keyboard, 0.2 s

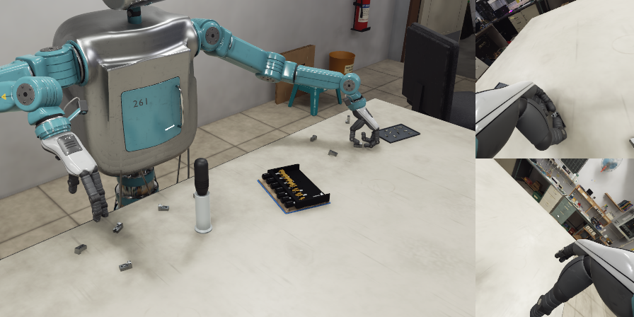R -296 555 844, 0 100 0, 67 0 -74, 96, tips 15 -12 123, 21 106 124, 4 106 125. L 428 822 1589, -28 94 -20, -95 -24 17, 7, tips 17 -31 106, 18 -62 107, 6 -43 74. Base. Camera 823, 0 48 88, 100 0 0

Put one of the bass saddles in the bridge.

L> x2 thumb 0 -3 -1 index 1 3 -1 middle 0 0 -1
